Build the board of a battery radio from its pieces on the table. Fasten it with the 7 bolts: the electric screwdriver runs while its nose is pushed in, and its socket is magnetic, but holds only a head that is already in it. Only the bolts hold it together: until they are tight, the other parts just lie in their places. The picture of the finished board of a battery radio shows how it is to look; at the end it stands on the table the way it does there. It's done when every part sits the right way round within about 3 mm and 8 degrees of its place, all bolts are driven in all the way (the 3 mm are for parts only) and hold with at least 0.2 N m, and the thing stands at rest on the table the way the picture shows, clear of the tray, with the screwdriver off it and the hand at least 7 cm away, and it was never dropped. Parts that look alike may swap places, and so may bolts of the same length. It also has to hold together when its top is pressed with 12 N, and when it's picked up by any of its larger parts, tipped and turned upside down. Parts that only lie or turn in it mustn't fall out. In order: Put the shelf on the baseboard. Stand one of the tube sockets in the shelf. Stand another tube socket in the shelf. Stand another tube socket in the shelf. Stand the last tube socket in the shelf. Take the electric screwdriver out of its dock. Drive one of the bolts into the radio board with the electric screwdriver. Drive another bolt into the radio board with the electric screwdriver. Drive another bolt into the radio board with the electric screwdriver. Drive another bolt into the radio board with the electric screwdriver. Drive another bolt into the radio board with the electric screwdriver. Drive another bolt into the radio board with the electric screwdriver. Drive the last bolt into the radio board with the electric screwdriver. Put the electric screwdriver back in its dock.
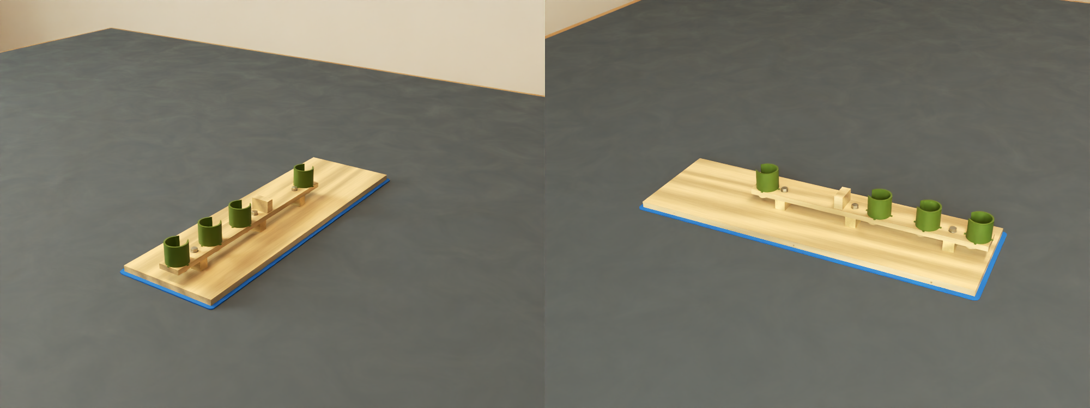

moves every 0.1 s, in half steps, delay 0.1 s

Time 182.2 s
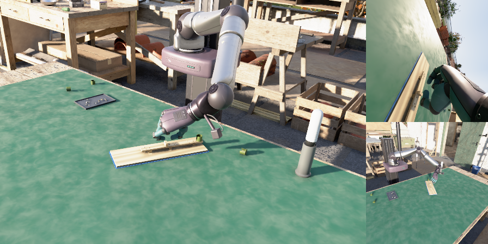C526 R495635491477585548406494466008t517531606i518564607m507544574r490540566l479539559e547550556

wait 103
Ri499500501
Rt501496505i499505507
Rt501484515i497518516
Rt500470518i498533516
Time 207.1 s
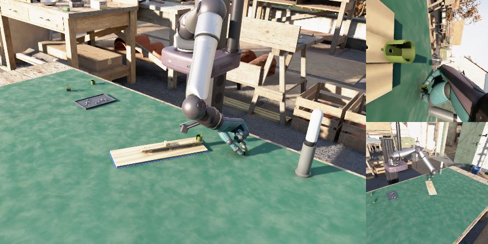C526 R558646499561571465549500587008t515530625i515563626m507544574r490540566l479539559e526544551

Rt501507498i501493498m500500498r500500499l500500499
Rt501508497i501492497m500500497r500500497l501500497
Rt501509498i501492498
Rm500500497r500500497
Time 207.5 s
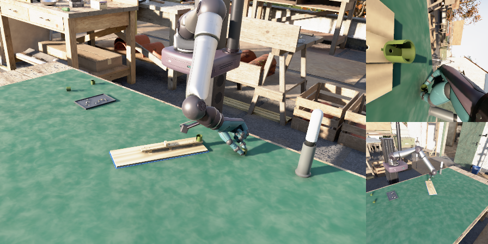C526 R558646499561571465549500587007t515531624i515562625m507544572r490540564l479539557e526544551

Rm500500497r500500497l500500498
Rm500500497l500500498
Rm500500497r500500497l500500498
Rm500500497l500501498
Rm500500497r499501498
Rl500501499
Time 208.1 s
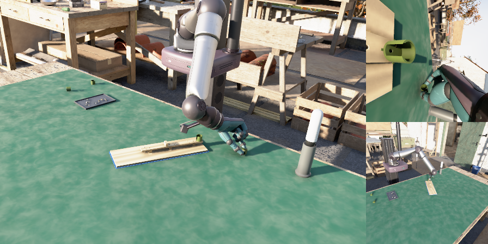C526 R558646499561571465549500587006t515531625i515562626m507544566r491540559l479540553e526544551

Rl500501499
Rr500501499
hold
Rr500501499
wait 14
Rt502508498
hold
hold
Rt501508498
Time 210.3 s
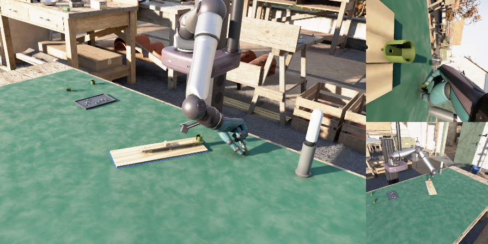C526 R558646499561571465549500587007t516531625i515562626m507544565r490542557l479541552e526544551

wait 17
Rt500508498
hold
hold
Rt501508498
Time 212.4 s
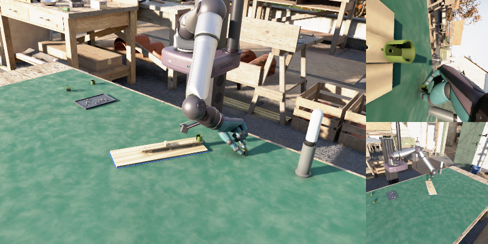C526 R558646499561571465549500587006t515531625i515562626m507544565r490542557l479541552e526544551

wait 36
R499486503
R498468501
R495452503492496497500
R488446504483492493500
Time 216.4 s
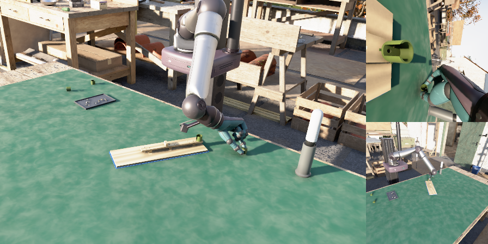C526 R558645499561571465549500587007t515531625i515562626m507544565r490542557l479541552e526543552

R482448505472486490500
R476450506466482486500
R474456507460478484500
R472460508456476484500
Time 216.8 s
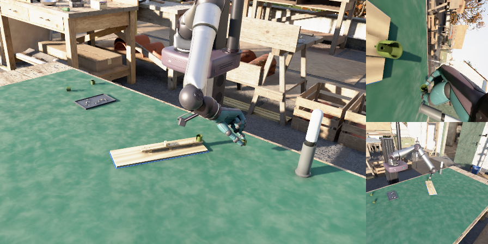C526 R556637499566564461545508589007t515531625i515562626m507544565r490542557l479541552e524536554

R474464507456476484500e480476510
R475470504455476487500
R474472502455476487500
R475476504455474487500
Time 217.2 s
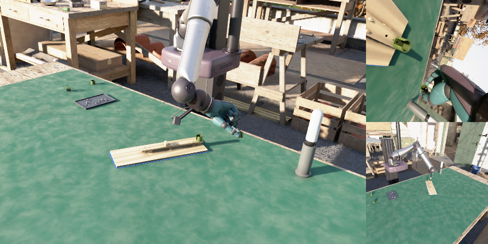C526 R552631499576549457535526590007t515531625i515562626m507544565r490542557l479541552e520532556

R473478505455474487500
R473478505455474487500
R475480504454476490500
R475482504454476490500
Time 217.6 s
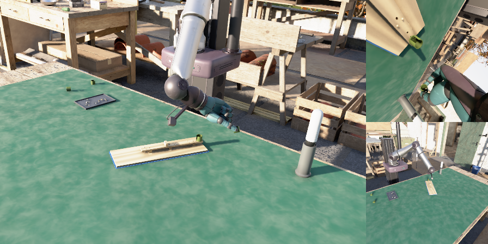C526 R548627500584534458525545586006t515531625i515562626m507544565r490542557l479541552e516530557

R477484503454476490500
R477484503454474490500
R476486501454474490500
R477488503455474492500
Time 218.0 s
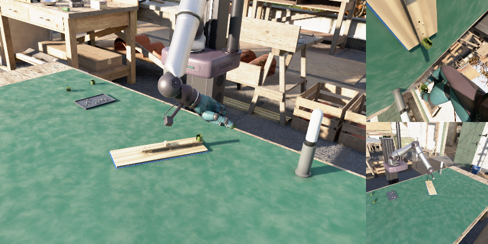C526 R545624500591519463517564575006t515531625i515562626m507544565r490542557l479541552e512528557

R476488501455474492500
R476490501453474493500
R476490501453474493500e481506498
R478490500453474493500
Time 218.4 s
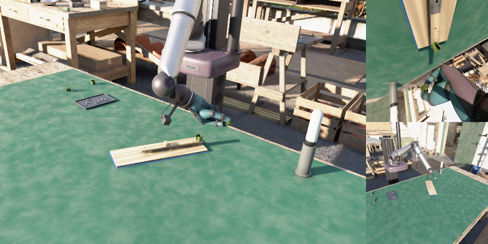C526 R541622500596507473511579560006t515531625i515562626m507544565r490542557l479541552e508528557

R479490499453474493500
R479490499453474493500
R480492501453474493500
R480494501454474494500
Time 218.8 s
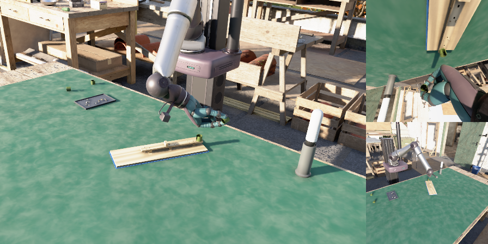C526 R538620500599499486507592540006t515531625i515562626m507544565r490542557l479541552e505529557

R480494501454474494500
R480494501454474494500
R479494499454474494500
R479494499454474494500
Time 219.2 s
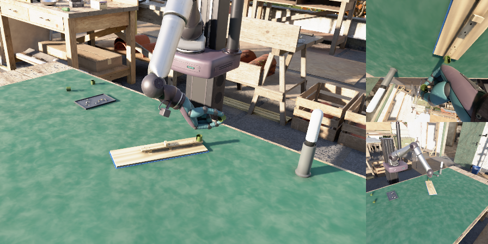C526 R535619501600494501506598517006t515531625i515562626m507544565r490542557l479541552e501530557

R479494499455474496500
R481494498455474496500
R481496498455474496500e487510496
R482498500455472496500
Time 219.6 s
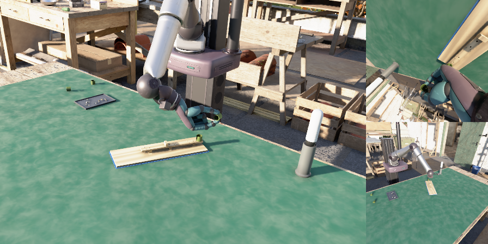C526 R532618501598494517507600494006t515531625i515562626m507544565r490542557l479541552e498531557

R479498499455472496500
R480498501455472496500
R480498501453472497500
R483498502453472497500
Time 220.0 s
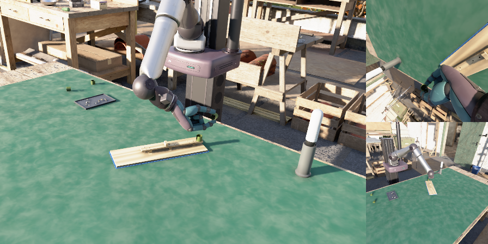C526 R529619501595498532512595472006t515531625i515562626m507544565r490542557l479541552e496533556

R483498502455472496500
R480500501455472496500
R482500500455472496500
R483502502455472496500
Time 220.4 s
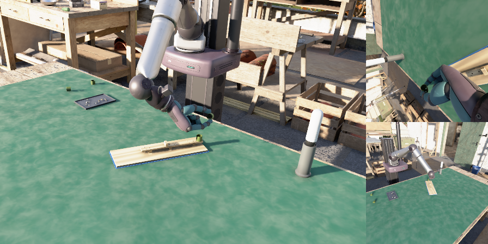C526 R526619502589506546519586453006t515531625i515562626m507544565r490542557l479541552e493534556

R483502502455472496500
R483502502455472496500
R485502501455472496500
R483502502455472496500
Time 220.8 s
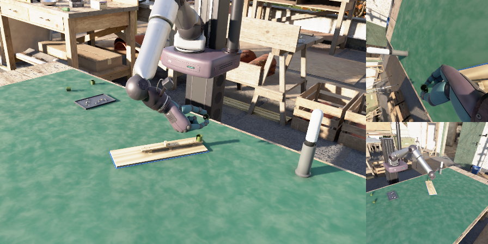C526 R523620502581516556529572437006t515531625i515562626m507544565r490542557l479541552e490536556

R481504503456470498500e492512497
R481506503456470498500
R483506502456470498500
R484506504455470496500
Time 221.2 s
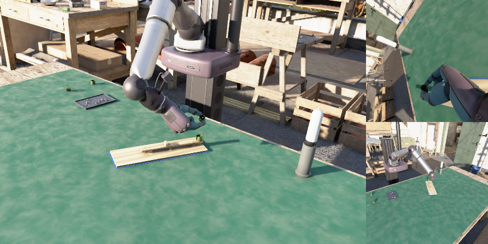C526 R520621502572529563540556428006t515531625i515562626m507544565r490542557l479541552e488537556

R484508504457470495500
R482510505457470495500
R482512505457470495500
R483514506457470495500
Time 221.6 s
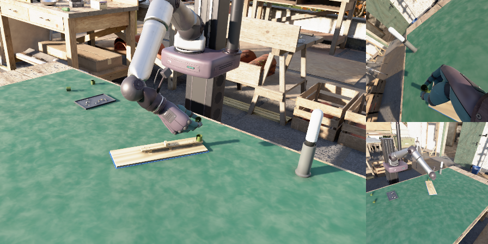C526 R517623502562543565553538424006t515531625i515562626m507544565r490542557l479541552e486538557

R483518506457470495500
R483520506457470495500
R480524506457468495500
R480528506457468495500
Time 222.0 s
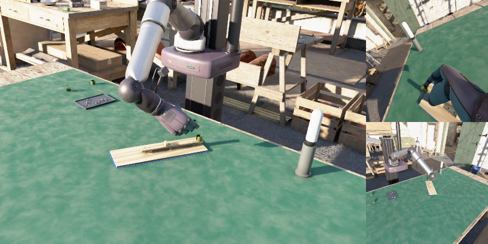C526 R514626503553556563566519427006t515531625i515562626m507544565r490542557l479541552e483540557

R485534506462470497500
R485540506469476496500
R491542505479482498500
R493538504
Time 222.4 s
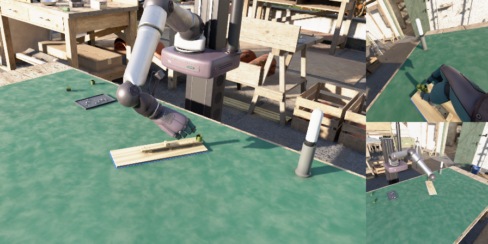C526 R512632503544568558577504437006t515531625i515562626m507544565r490542557l479541552e481544556

R497528504
R499516503
hold
hold
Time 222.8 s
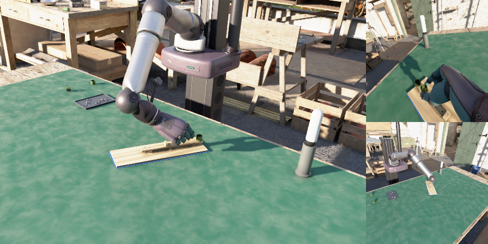C526 R511637503542571557580500440006t515531625i515562626m507544565r490542557l479541552e480548555

hold
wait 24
R501500502
R501504502500498500500
R501508502501496502500
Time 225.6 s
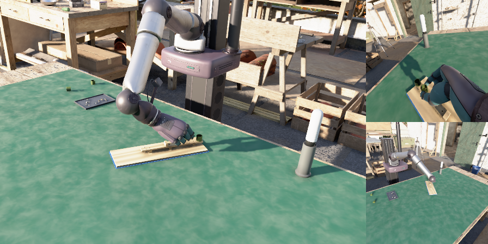C526 R511638503542571557580500440006t515531625i515562626m507544565r490542557l479541552e480548555

R501510502
R501510502
hold
R499504503
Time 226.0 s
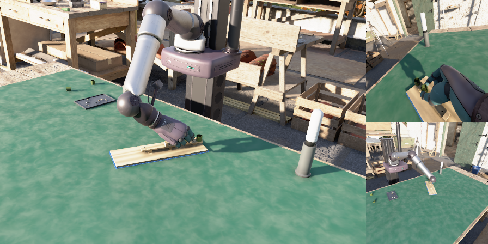C526 R511639503541571558581501441006t515531625i515562626m507544565r490542557l479541552e480549554

R499502503
hold
hold
hold
hold
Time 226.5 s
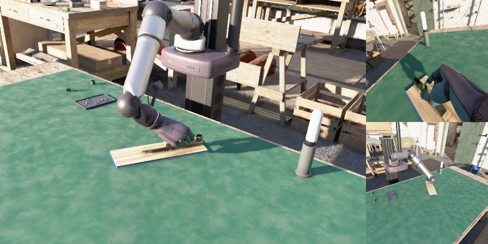C526 R511640503541571558581501442006t515531625i515562626m507544565r490542557l479541552e480550554

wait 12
Ri501491498
hold
Rt500507498i501493498
Rt500503499i500497499
Rt500499500i500501500
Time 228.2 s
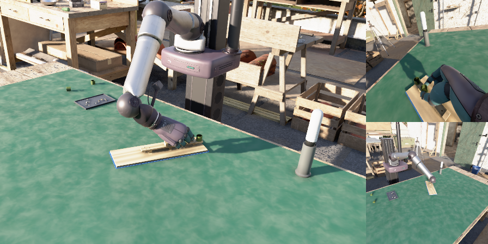C526 R511640503541571558581501442007t515531625i515562626m507544565r490542557l479541552e480550554

Rt500497500i500503500
Rt500496500i499505500
Rt500492500i500508500m500500502r500499502l500499502
Rt500494500i500506500m499500506r500499505l500499504
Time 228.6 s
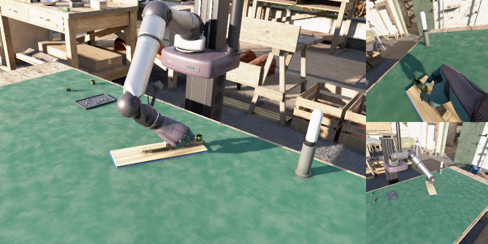C526 R511640503541571558581501442012t515527625i515566626m507544565r490542557l479541552e480550554

Rt500497500m499499507r500498506l500499505
Rm500500506r500499506l500499505
Rm500500502
Rm500500502
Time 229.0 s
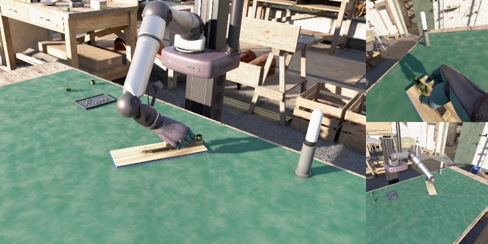C526 R511640503541571558581501442019t515523625i515571626m506543572r490540564l479539558e480550554

Rr500500501
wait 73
R499496503t500499500
R499480503e507488501
R497462504
R491448509500504504500
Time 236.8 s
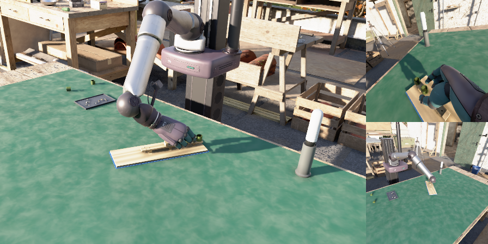C526 R511639503541571558581501442019t515522625i515571626m506543574r490540566l479539559e481550554

R484446517499506512500
R469452532500512522500
R457462543501516533500
R446472553501520542500
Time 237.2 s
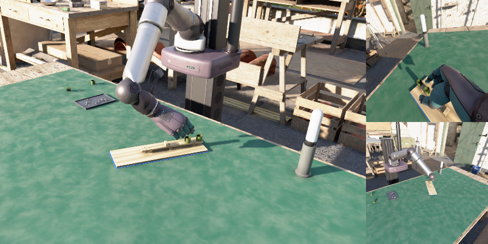C526 R508632506538574556579506439020t515522625i515571626m506543574r490540566l479539559e482541557

R442478557501520546500
R440482558499520550500
R438484559495518552500e548408549
R437486562493516551500
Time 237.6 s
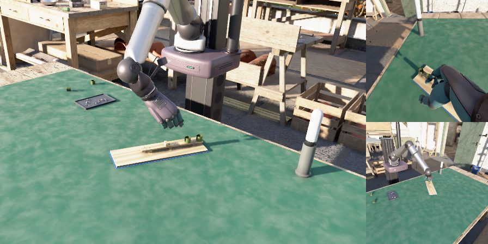C526 R499629514525581553568525431020t515522625i515571626m506543574r490540566l479539559e485525564

R437488562491512552500
R436492563491512552500
R437494562489512553500
R436494564489512553500
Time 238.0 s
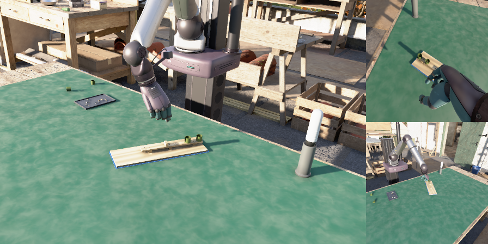C526 R488628522506587548553538424020t515522625i515571626m506543574r490540566l479539559e493512572

R437494566486510552500
R432494569485508550500
R428496573484506551500e547458548
R422496576484506551500
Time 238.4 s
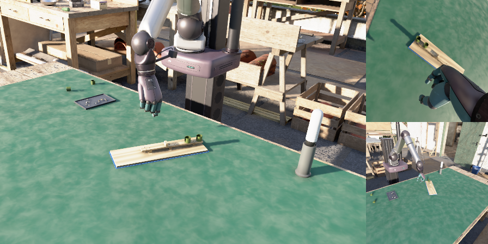C526 R477627532484589543537545419020t515522625i515571626m506543574r490540566l479539559e500503580

R418498581482504552500
R413498585481506550500
R407498591478506549500
R401498596478504549500
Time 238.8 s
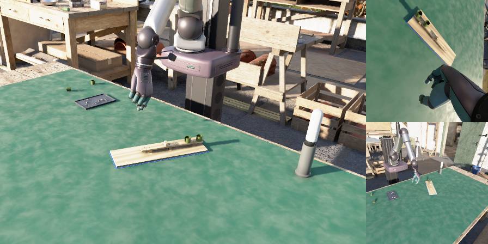C526 R464627544462585535522545414020t515522625i515571626m506543574r490540566l479539559e506498587

R395500602479504547500
R393504602481504546500
R393506602482506543500
R393506602481506541500
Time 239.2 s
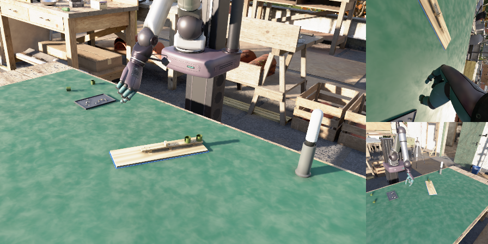C526 R447627559443577528509539409020t515522625i515571626m506543574r490540566l479539559e502495593

R396506603481504537500
R395506602482504534500e396520516
R395506602483502532500
R394506600482500527500
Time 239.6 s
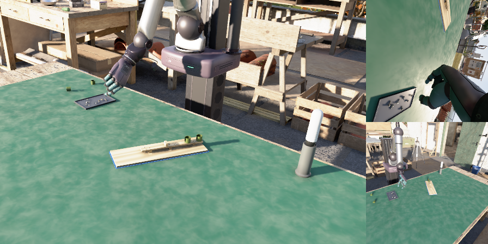C526 R430628574429567523499531405020t515522625i515571626m506543574r490540566l479539559e489497595

R393506598481496524500
R394508600481492519500
R393510602480490517500
R393514607478486514500
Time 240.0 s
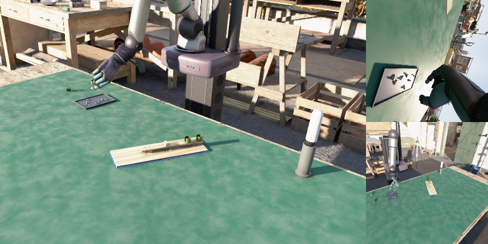C526 R413629588421559515498522402020t515522625i515571626m506543574r490540566l479539559e471502599

R395518606478480509500
R397520605479474507500
R401520601479466502500
R408522592481462498500
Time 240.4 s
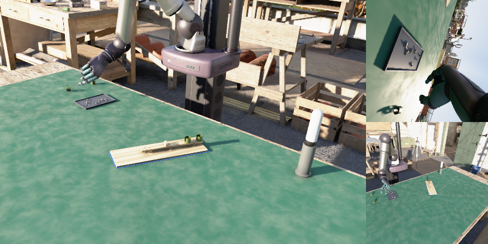C526 R396631604417555500507511401020t515522625i515571626m506543574r490540566l479539559e454511611

R419522582485458497500
R433524571490458494500
R449526558492462493500
R467528540495472494500
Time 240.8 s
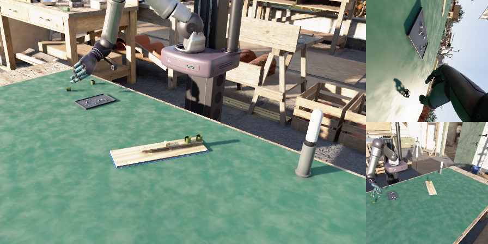C526 R384634615420556478528502404020t515522625i515571626m506543574r490540566l479539559e441521623

R482530525497482495500
R493522513
R498512505
hold
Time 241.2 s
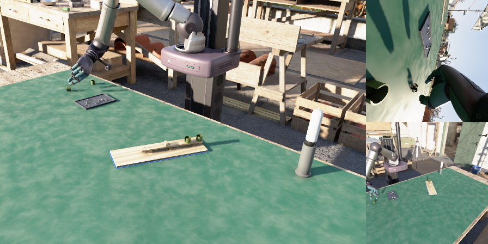C526 R380639619424558469538500407020t515522625i515571626m506543574r490540566l479539559e436529628

hold
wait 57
R500502500
R497512499499500503500
R492524497
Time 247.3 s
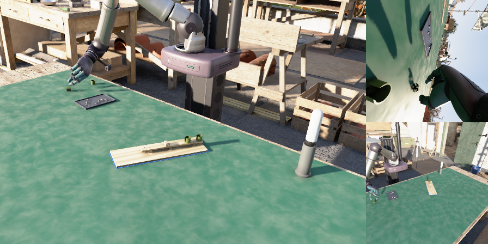C526 R380639619424558469538500407020t515522625i515571626m506543574r490540566l479539559e435530628

R492532497499502503500
R495532498
R499526498
R500518500
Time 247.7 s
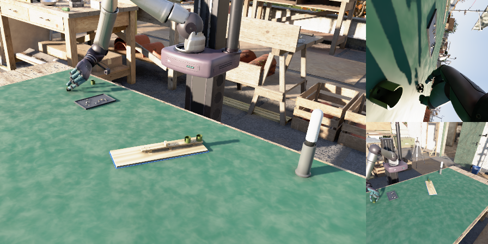C526 R379644618424557469537500407020t515522625i515571626m506543574r490540566l479539559e433534629

R502512499
hold
hold
hold
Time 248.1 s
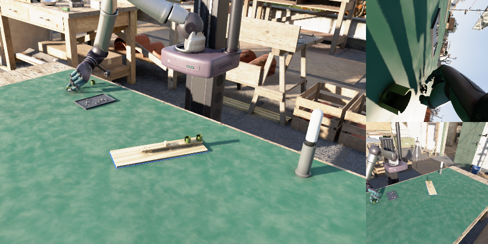C526 R378646618423557469537500407020t515522625i515571626m506543574r490540566l479539559e432536629

Rt500506500i500493500
hold
Rt500506500i500492500
Rt500505500i501492500
Rt500505500i501492500
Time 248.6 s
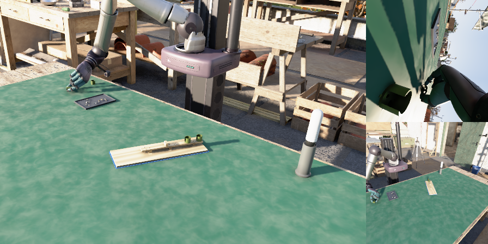C526 R379646618423557469537500407011t515528625i515565626m506543574r490540566l479539559e432536629

Rt500502499i500496499
Rt500505498i500493497
Rt501508497i501491496m500500497r500500497l500500498
Rt501509498i501492498l501500497
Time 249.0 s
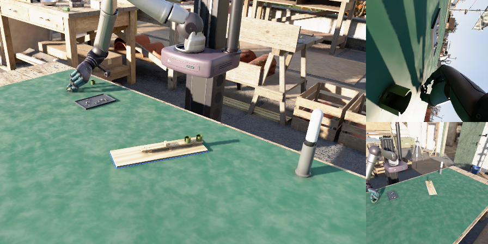C526 R379646618423557469537500407008t515529625i515560626m506543574r490540566l479539559e432536629

Rm500500497r500500497
Rm500500497r500500497l501501498
Rm500500497l500500498
Rm500500497r500500497l500500498
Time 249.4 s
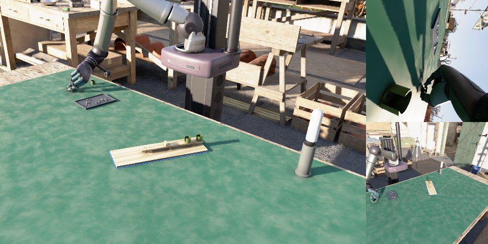C526 R379646618423557469537500407007t515529624i515560626m506543570r490540562l479539556e432536629

Rm500500497r500500497l500500498
Rm500500497r500501498l500501498
Rr500501498
Rm500501498r500501499l500501499
